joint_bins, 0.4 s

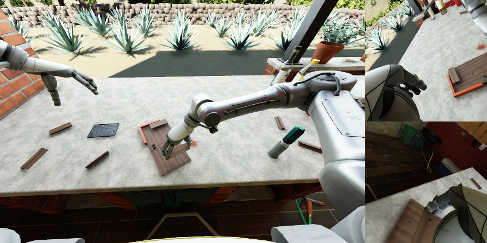R joints 79 50 -83 131 96 -44 -23, 421 2 68, 0 1 -100, -40 92 1, 98, tips 9 -6 134, 26 109 136, 7 109 136, -11 47 60. L joints 46 96 -25 118 114 -66 -11, 538 379 282, 0 0 -100, -64 77 0, 104, tips 9 10 133, 25 -112 135, 6 -113 135, -11 -113 132. Torso joints 609. Base. Camera 135 -2 549, 69 -3 -72, -4 -100 0

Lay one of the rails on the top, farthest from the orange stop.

120 121 121 126 115 130 124 205 128 128 128 128 128 128 128 128 128 128 128 128 126 128 128 129 127 130 128 255 128 128 128 128 128 128 128 128 128 128 128 128 131 128 128 128
